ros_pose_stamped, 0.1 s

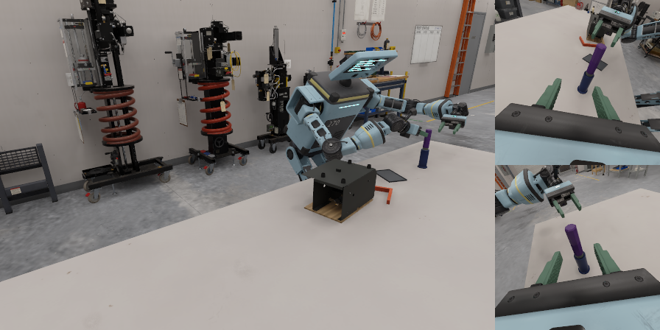R 548 99 203, 16 91 -38, 99 -17 0, 60. L 577 325 184, 16 -90 -40, -99 -17 0, 60. Base. Camera 1351 -1454 624, -79 50 -35, 54 84 -4
right_pose: {position: {x: 0.5480, y: 0.0985, z: 0.2027}, orientation: {x: -0.636, y: -0.535, z: -0.426, w: 0.358}}
right_gripper: {position: 0.0603}
left_pose: {position: {x: 0.5768, y: 0.3248, z: 0.1837}, orientation: {x: 0.640, y: -0.538, z: 0.420, w: 0.353}}
left_gripper: {position: 0.0597}
base: {forward: 0.0000, left: 0.0000, turn_left: 0.000}

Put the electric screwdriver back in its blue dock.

right_pose: {position: {x: 0.5504, y: 0.0846, z: 0.2297}, orientation: {x: -0.636, y: -0.535, z: -0.426, w: 0.359}}
base: {forward: 0.0000, left: -0.0002, turn_left: 0.000}
